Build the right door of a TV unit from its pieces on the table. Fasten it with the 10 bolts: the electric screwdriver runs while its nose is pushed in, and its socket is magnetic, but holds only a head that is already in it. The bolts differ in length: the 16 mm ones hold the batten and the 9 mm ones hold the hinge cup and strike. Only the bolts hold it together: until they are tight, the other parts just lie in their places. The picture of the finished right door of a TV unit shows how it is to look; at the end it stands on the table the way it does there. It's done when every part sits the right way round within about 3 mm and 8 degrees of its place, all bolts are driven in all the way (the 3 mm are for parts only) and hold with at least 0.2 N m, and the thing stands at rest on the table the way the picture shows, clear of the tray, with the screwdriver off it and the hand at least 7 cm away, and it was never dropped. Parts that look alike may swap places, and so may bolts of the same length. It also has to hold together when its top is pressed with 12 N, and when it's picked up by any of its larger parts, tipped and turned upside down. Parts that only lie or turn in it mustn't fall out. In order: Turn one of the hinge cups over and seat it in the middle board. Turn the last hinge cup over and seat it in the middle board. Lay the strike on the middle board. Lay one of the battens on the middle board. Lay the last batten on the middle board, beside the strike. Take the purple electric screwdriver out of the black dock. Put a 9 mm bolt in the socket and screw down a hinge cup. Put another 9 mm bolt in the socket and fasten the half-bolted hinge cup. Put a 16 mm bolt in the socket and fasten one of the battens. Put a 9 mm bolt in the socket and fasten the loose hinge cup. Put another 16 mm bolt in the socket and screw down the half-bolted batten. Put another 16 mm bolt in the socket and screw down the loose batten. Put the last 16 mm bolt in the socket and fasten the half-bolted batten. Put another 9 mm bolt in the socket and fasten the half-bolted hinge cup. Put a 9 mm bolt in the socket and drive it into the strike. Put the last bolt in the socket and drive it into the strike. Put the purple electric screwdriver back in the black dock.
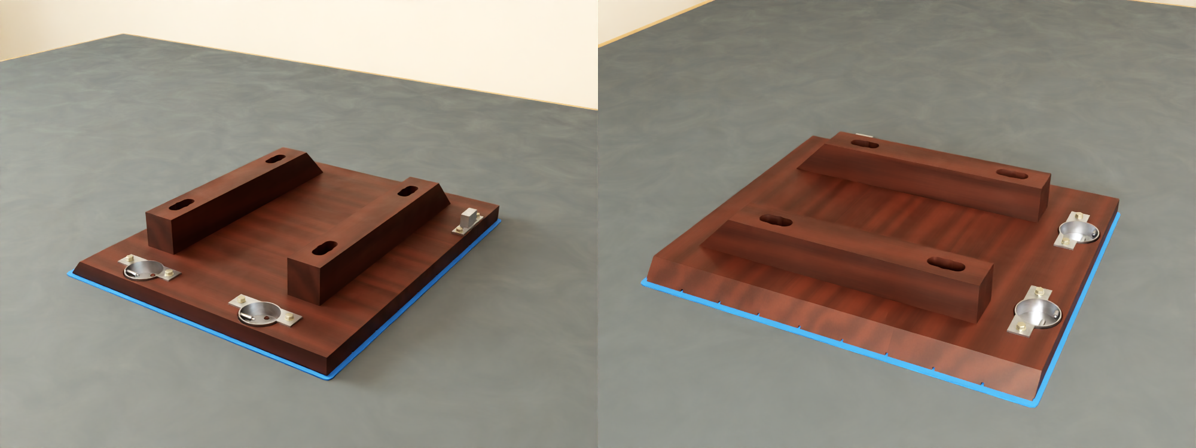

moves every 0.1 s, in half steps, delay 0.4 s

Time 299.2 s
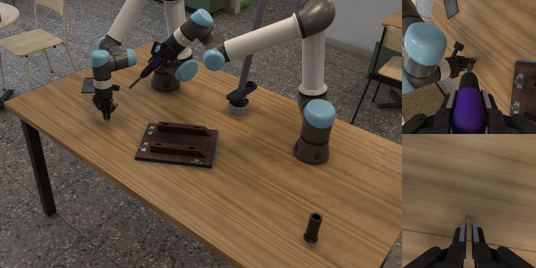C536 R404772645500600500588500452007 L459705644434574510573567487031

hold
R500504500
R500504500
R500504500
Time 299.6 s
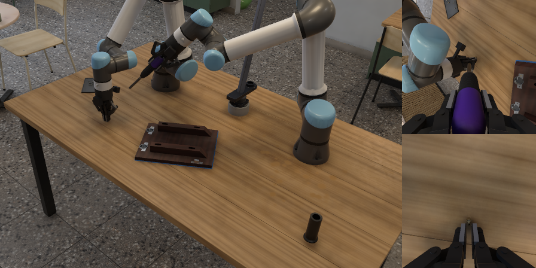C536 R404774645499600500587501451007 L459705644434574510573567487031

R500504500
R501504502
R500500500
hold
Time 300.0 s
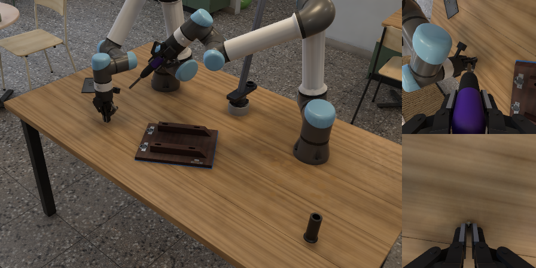C536 R404775645499600500587501451007 L459705644434574510573567487031

R500500500
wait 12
R500502500500500500493
hold
hold
hold
hold
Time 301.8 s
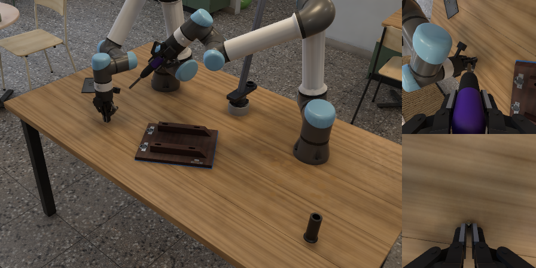C536 R404775645499600500587501451007 L459705644434574510573567487031

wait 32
R500500500
R500498500
R500494500
R499486503500506496500
R497478508503514492500
R496476511507528486500 L492502502
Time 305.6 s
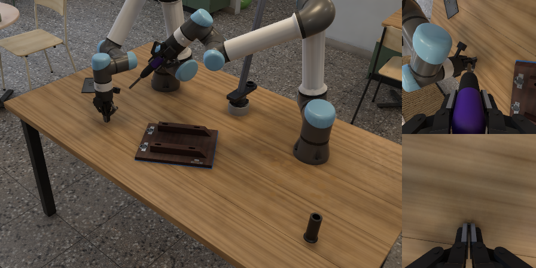C536 R404775646499600500587501451002 L459705644434574510573567487031

R494476511511540480500 L481508502
R492476512512550474500 L469520503
R491476515513554472500 L454524506
R491476515514558469500 L442536507
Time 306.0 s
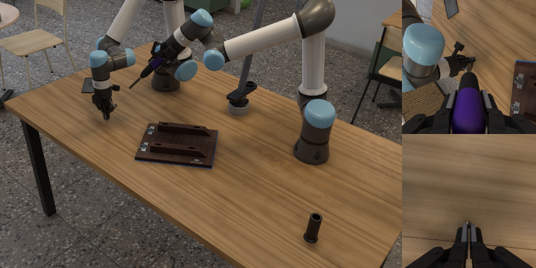C536 R404772647503600501583498445002 L459705644434574510573567487031

R491476515514558469500 L432542509
R490478516514558469500 L436542509
R490476516514558469500 L442540509
R493474514513554472500 L458530510
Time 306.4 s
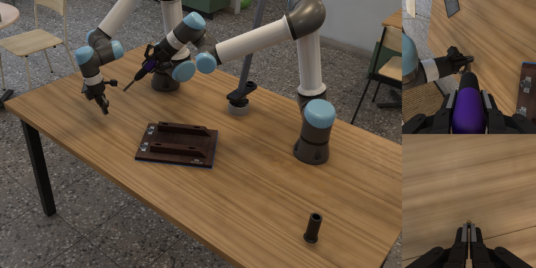C536 R402767649520598505561492421002 L452709645434574509573567487031

R495474513513552472500 L471522509
R500476509510542478500 L485508507
R505476506508530483500
R508480503505518491500
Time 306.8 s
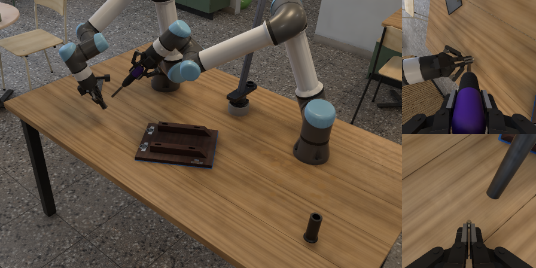C536 R400761653544590499514493401002 L437719647434575509574567487031

R508486498502508495500
R505492497
hold
R500498500
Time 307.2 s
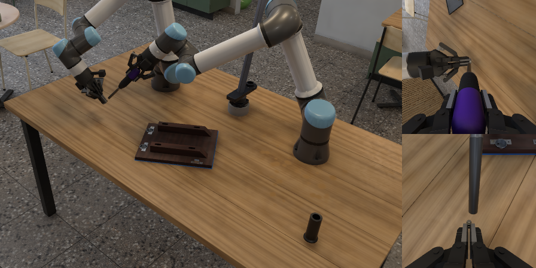C536 R401756655556583491485500401002 L434721648434574510573567487031

hold
R500500500
hold
hold
hold
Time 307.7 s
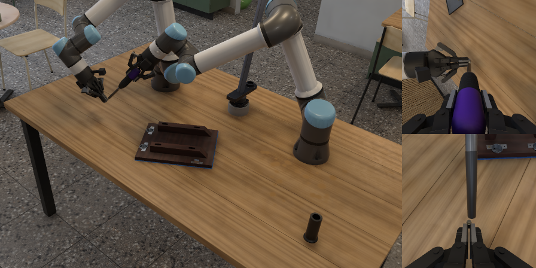C536 R402754654557582490483500401002 L435721648434574510573567487031

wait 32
R501498497
R501494493
R504492494
R503492497
R504496498
R502498499
R502498499
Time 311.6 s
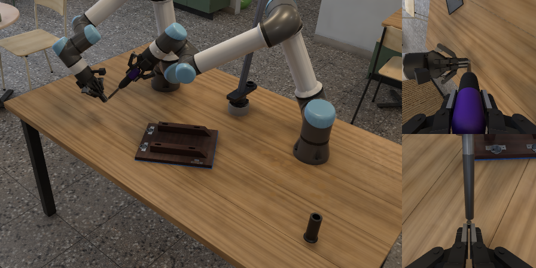C536 R402754653557582490483500401002 L435721648434574510573567487031

hold
R503498501
R503496501
hold
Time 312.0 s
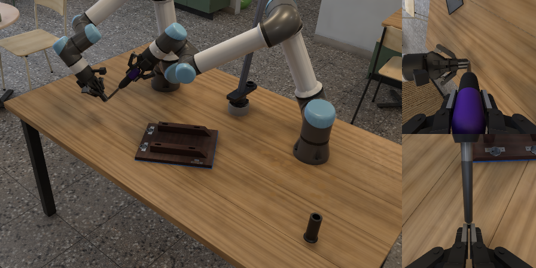C536 R403753653557582490483500401002 L435721648434574510573567487031

hold
hold
hold
hold
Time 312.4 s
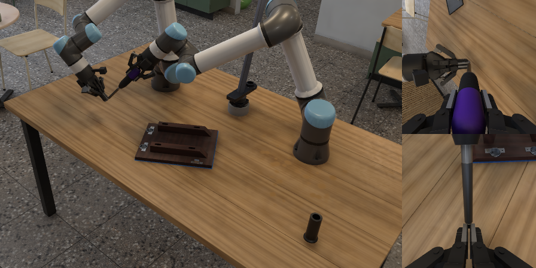C536 R403752653556582490483500401002 L435721648434574510573567487031

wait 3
R499498503
hold
R499498503
hold
R502498499
L499500498496502500500
R502500499 L497500499487512501500
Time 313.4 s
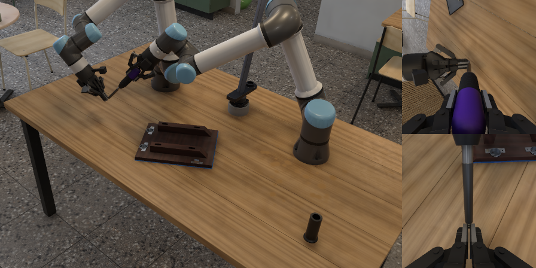C536 R403752654556582490483500401002 L435721648433574510573567487031

R502500499 L497500499478522504500
L497498499474526505500
L498498501474528505500
L498500501476526505500
L498500501476526505500
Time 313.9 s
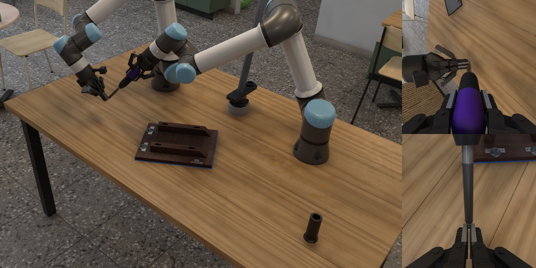C536 R403752653556582490483500401002 L435721648434574510572567482031

L500500500474528505500
L500500500480522505500
L500498500501498502500
L500496500514482498500
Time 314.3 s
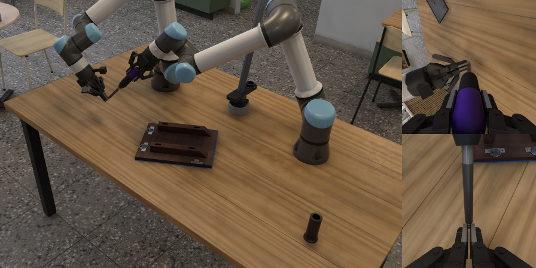C536 R403752653556582490483500401002 L434721648434574510564563455031

L499498498517480499500
L501498497513486499500
L502498499506492499500
hold
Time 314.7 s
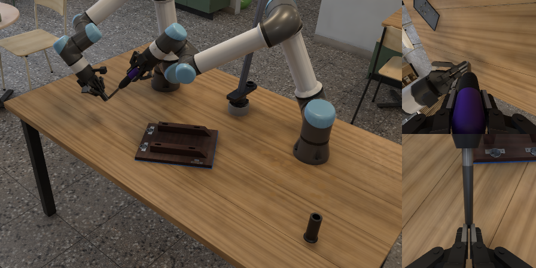C536 R403752653557582490483500401002 L434721648433574510557559442031

hold
hold
hold
hold
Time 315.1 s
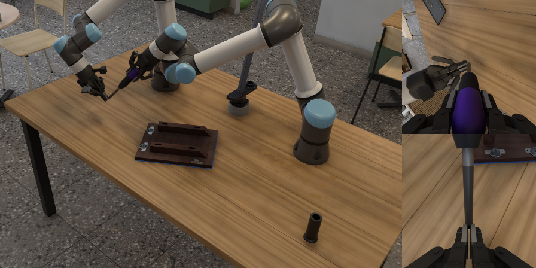C536 R403752653557582490483500401002 L434721648434574510563563454031

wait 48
R500502500500500500514
R500502500500500500507
R500500500
hold
hold
hold
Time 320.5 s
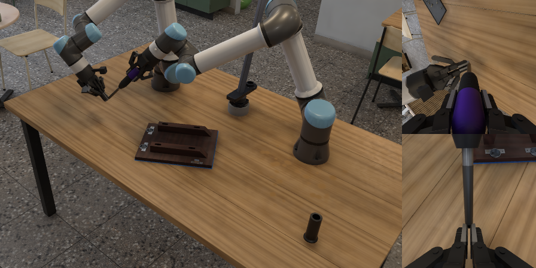C536 R403752653557582490483500401017 L434721648434574510563563454031

R500502500
R497506499
R492506502 L502498499
R482504508499500503500 L503494501
R473500519500500504500 L508488498500500500500
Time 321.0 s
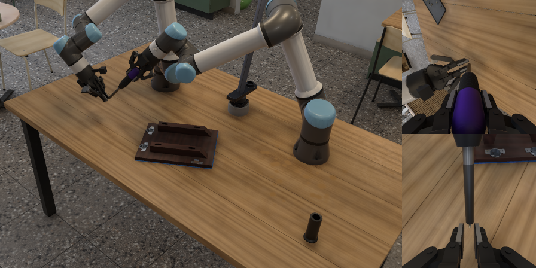C536 R403752653557582490483500401013 L435721648434574510563562454031

R467500537502498508500 L517484490500498496500
R463504559502496514500 L526482475500492487500
R464512580502496519500 L534482458500486471500
R462518594502496523503 L540484442501482460500
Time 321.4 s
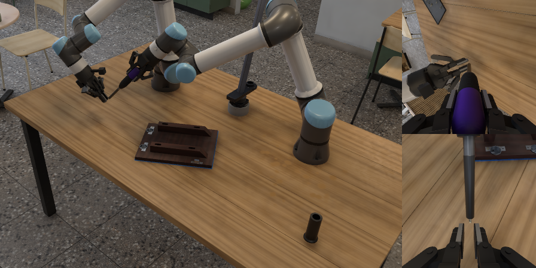C536 R401753654556582490483500401013 L435721648434574510563562454031

R463520592503496525503 L543488432502478451500
R459522589505496526495 L545494425502476446500
R458524585505496524500 L544496427502476446500
R455526589505494524500 L542500432501476449500
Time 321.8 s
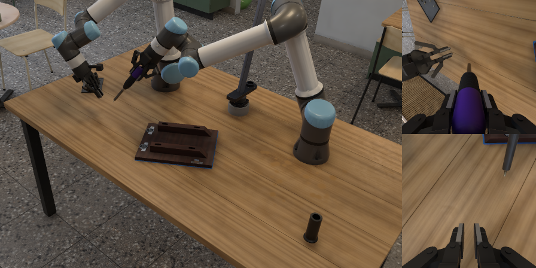C536 R394754666549587492485499401013 L440718643442581506572555458031

R457524593505494526505 L534510445501480458500
R459524593505496526500 L522522461499488470500
R459524598504496527500 L510534478499494483500
R461524597505496524500 L503538492
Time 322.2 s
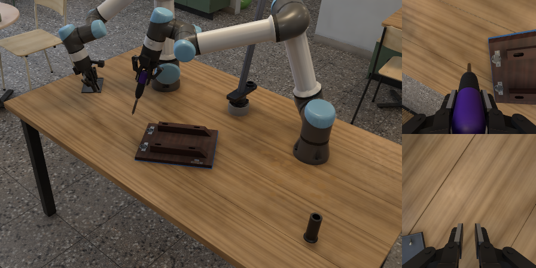C536 R385759686533594494487498401016 L449716628475597501593524473031

R465522591505496524500 L501530497499498498500
R472518574505496520500 L500518500
R479512556505498515500
R486508533502498510500
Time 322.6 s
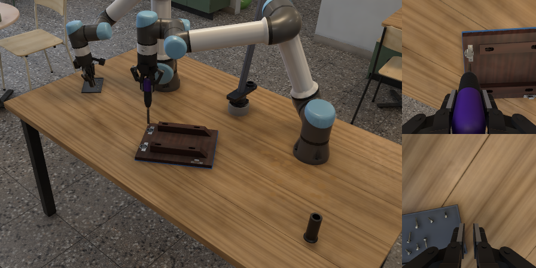C536 R377764703518598497491499400011 L454719619498600499598502482031

R493504514
hold
R500500500503500501500
hold
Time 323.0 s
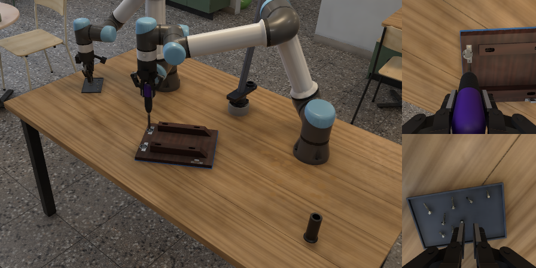C536 R370768722502600499493499400011 L455725619499600499599501483031

hold
hold
hold
hold
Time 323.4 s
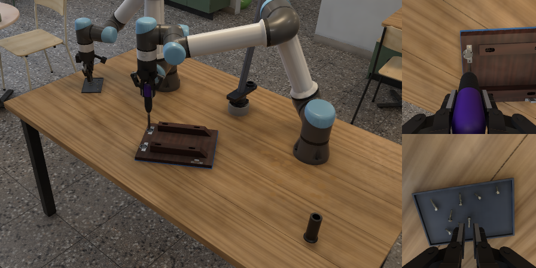C536 R369768724500600500494500400011 L455725619499600499599501483031

hold
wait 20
L501504502
L503508505
L503512505
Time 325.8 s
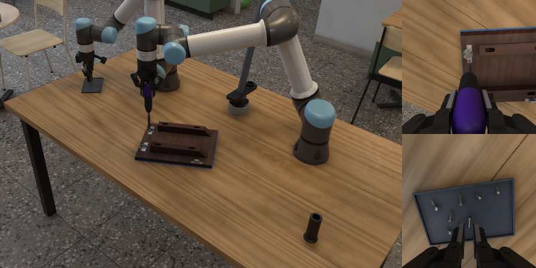C536 R370768724500600500494500400011 L455725619499600499599501483031

L502512504
L503512501
L503510501
L500506500
L498506501
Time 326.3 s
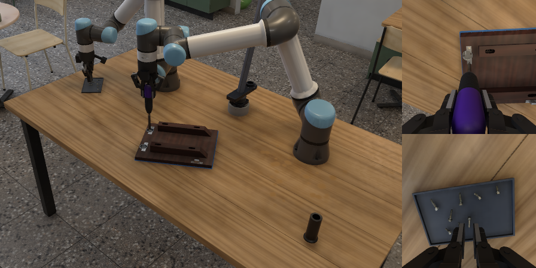C536 R370768724500600500494500400011 L455727619499600499599501483031

L500504500
L500504500
L500502500
L500504500
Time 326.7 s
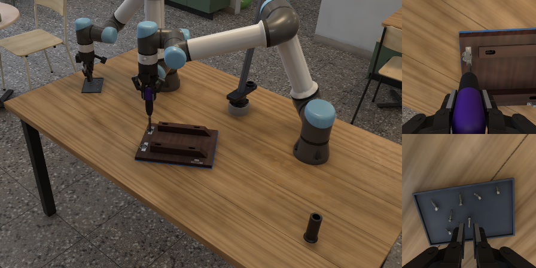C536 R370768724500600500494500400011 L455730620499600499599501483031

L500504500
L500504500
hold
hold
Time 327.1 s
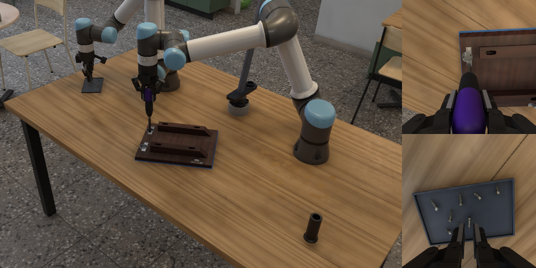C536 R370768724500600500494500400011 L455731620499600499599501483031

hold
hold
hold
hold
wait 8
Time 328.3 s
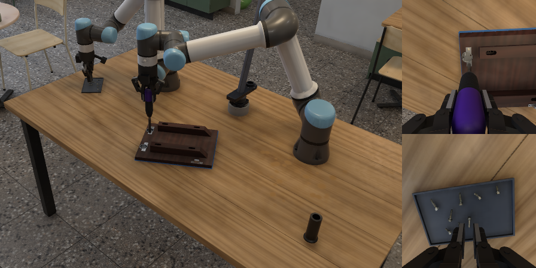C536 R370768724500600500494500400011 L455731620499600499599500483031

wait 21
L500506500
L500508500
L500510500
L502510499
hold
hold
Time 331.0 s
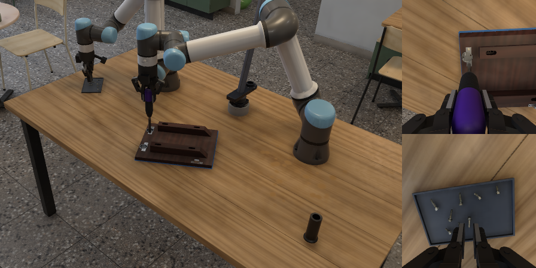C536 R370768724500600500494500400011 L455731620499600499599500483031

L500508500
hold
hold
L500508500
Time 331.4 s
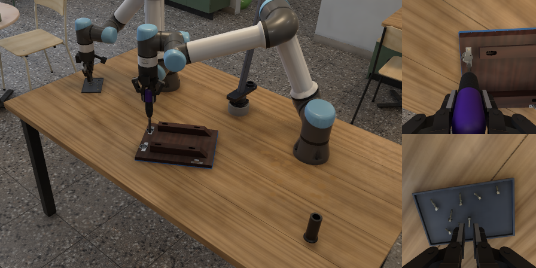C536 R370768724500600500494500400011 L455732620499600499599501483031

L500510500
R502502499 L500512500
R505506497
R512514497
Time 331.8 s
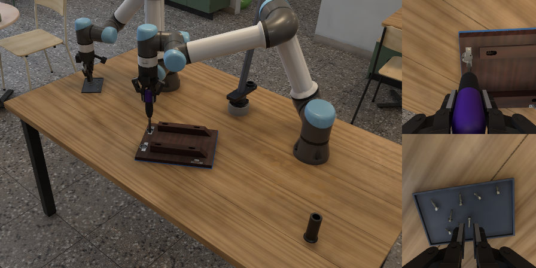C536 R370768724500600500494500400011 L455732620499600499599501483031

R517518499500502500500 L500510500
R513516500 L500512500
R506514499
R500512500
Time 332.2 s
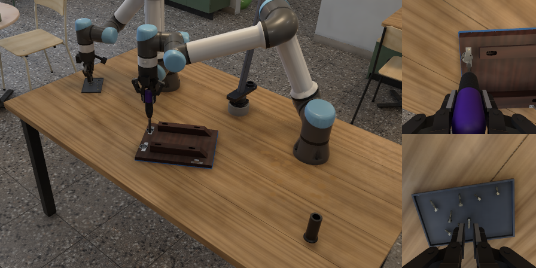C536 R370769724500600500494500400011 L455733620499600499599501483031

R500510500
R501508502
hold
L500512500
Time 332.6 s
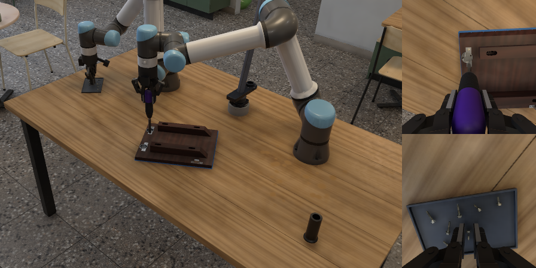C536 R373772724500600500493500400011 L455733620499600499599500483031

R500500500500500500497
hold
R500502500500500500497
hold
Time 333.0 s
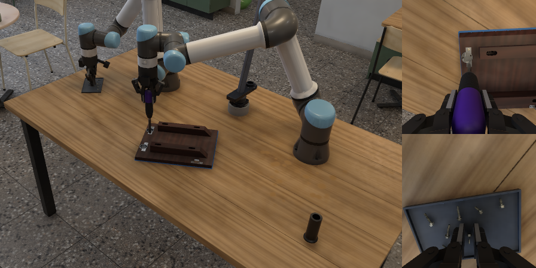C536 R373774724500600500493500400011 L455733620499600499599501483031

L500512500
R498502496
R497500493
R495500489
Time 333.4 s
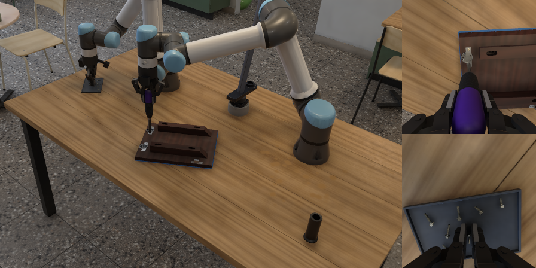C536 R373774724500600500493500400006 L455733620499600499599500483031

R493500485500500500505
R495500489
R497500495 L500512500
hold
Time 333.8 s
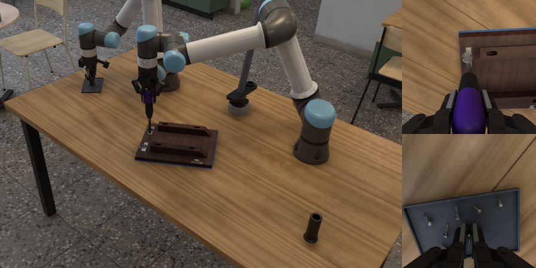C536 R372774723500600500493500400006 L455733620499600499599500483031

L500512500500502500500
hold
R498500501
R496498500
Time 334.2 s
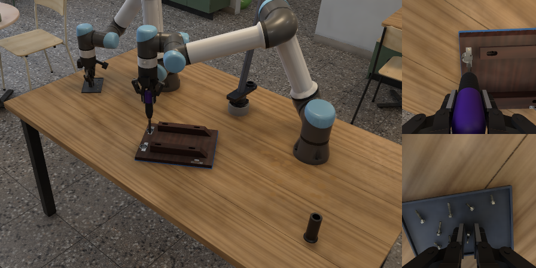C536 R371774721500600500493500400011 L455733620499600499599500484031

R494494501
R487490500
R479486498
R480488500
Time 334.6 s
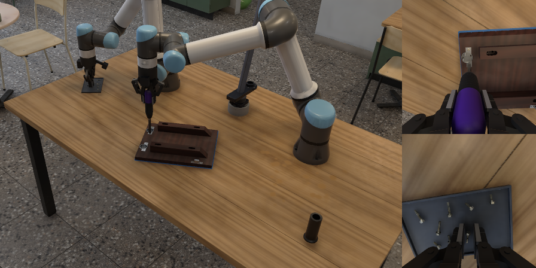C536 R371774721500600500493500400011 L455733620499600499599500483031

R482490504
hold
hold
hold
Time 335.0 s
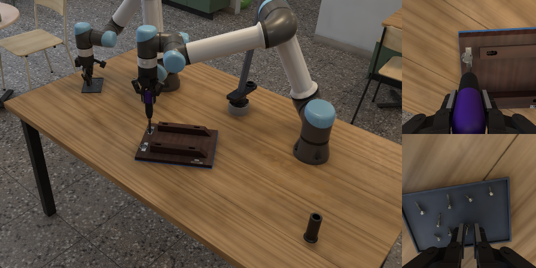C536 R369773721500600500493500400011 L455733620499600499599500483031

hold
hold
hold
hold
hold
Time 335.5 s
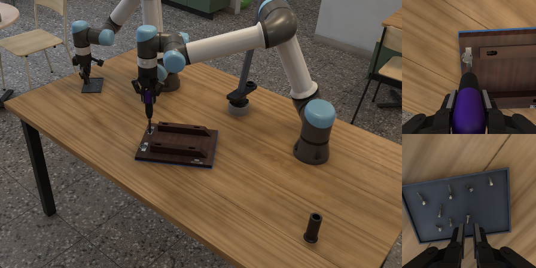C536 R366771721500600500493500400011 L455733620499600499599500483031

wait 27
R500502500500502500503
R501504502500508500500
R503508503500512500500
R503510503500512500495
R501510502500508500500
R498508501500504500500
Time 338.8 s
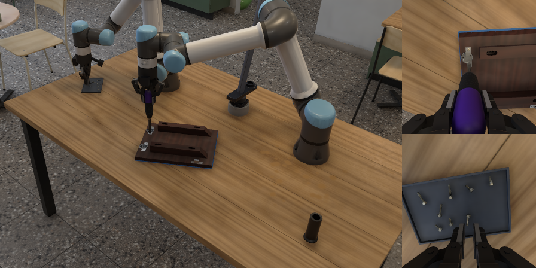C536 R366771721500600500493500400011 L455733620499600499599500483031

R500508500
R500506500
R500504500
R500504500
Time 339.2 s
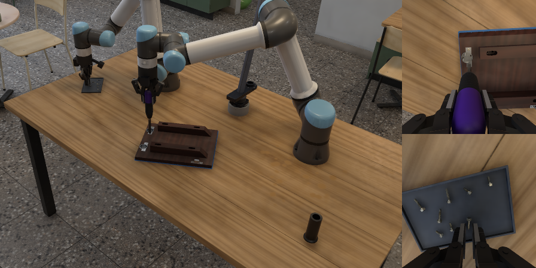C536 R367773722500600500485500401009 L455733620499600499599500483031

hold
hold
R500502500500500500495
R500496500
